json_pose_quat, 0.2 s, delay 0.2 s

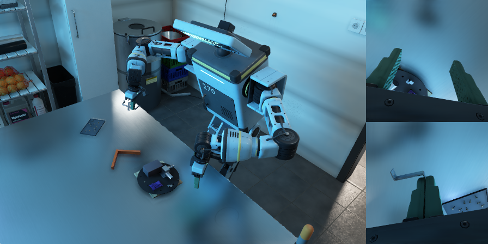R 417 -344 150, 9 -6 -99, 87 49 5, 0. L 478 300 152, -1 0 -100, 86 50 -1, 69. Base. Camera 1128 898 1113, -53 -60 -60, -77 64 5
{"right": {"position": [0.417, -0.344, 0.150], "rotation": [0.055, 0.503, 0.863, -0.004], "gripper": 0.000}, "left": {"position": [0.478, 0.300, 0.152], "rotation": [0.002, -0.499, -0.867, 0.002], "gripper": 0.069}, "base": [0.000, 0.000, 0.000]}

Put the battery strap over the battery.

{"right": {"position": [0.426, -0.254, 0.182], "rotation": [0.032, 0.425, 0.896, 0.127], "gripper": 0.001}, "left": {"position": [0.479, 0.279, 0.165], "rotation": [0.003, -0.414, -0.910, 0.037], "gripper": 0.106}}
